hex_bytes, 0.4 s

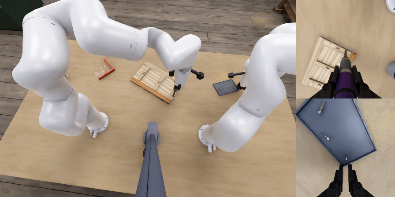R 597 734 426, 12 99 -4, 29 0 96, 11. L 158 604 365, 4 100 0, -12 1 -99, 29. Camera 785, 0 91 41, 100 0 0

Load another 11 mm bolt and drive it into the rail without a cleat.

8027FB8028008007FFE058177F57A58008007FFFFF
